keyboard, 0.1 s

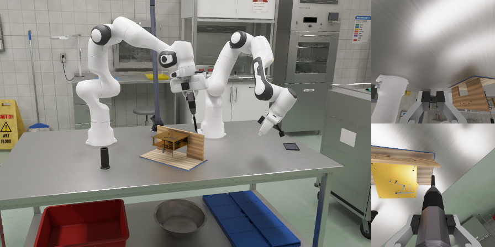R 33 318 1670, 17 98 -9, 87 -19 -46, 33. L 426 534 1787, -48 85 22, -36 3 -93, 8. Camera 663, 0 26 96, 100 -2 0

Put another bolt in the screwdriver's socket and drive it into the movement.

R> a16 r2 s13 i1 j2 x33 L> d19 f7 w9 k1 l2
